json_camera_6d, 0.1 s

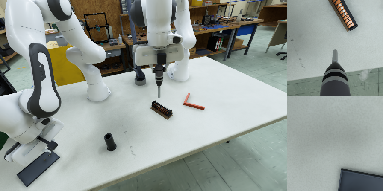R -413 233 596, 27 73 63, -39 68 -62, 10. L 68 -114 582, 7 81 58, 99 -14 8, 35. Camera 1360, -7 -81 -59
{"right": {"position": [-0.413, 0.233, 0.596], "rotation": [0.881, 0.081, -0.465, -0.390, 0.680, -0.620], "gripper": 0.010}, "left": {"position": [0.068, -0.114, 0.582], "rotation": [-0.144, -0.567, 0.811, 0.987, -0.143, 0.075], "gripper": 0.035}}

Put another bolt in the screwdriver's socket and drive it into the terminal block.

{"right": {"position": [-0.453, 0.261, 0.615], "rotation": [0.851, 0.210, -0.481, -0.502, 0.590, -0.632], "gripper": 0.010}, "left": {"position": [0.066, -0.107, 0.579], "rotation": [-0.187, -0.560, 0.807, 0.980, -0.168, 0.110], "gripper": 0.000}}
